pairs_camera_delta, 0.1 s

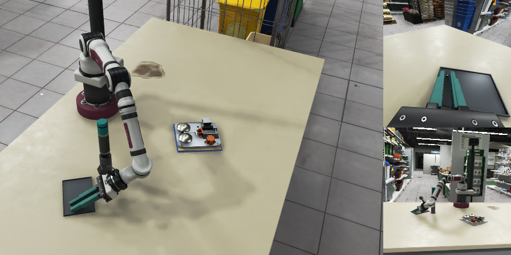R -364 243 1301, -87 50 4, -33 -62 71, 13. Camera 1820, 7 -76 -64

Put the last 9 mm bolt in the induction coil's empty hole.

position x=+0 y=+1 z=+0 rotation rx=+0.0 ry=-0.1 rz=-0.1 grip=-13
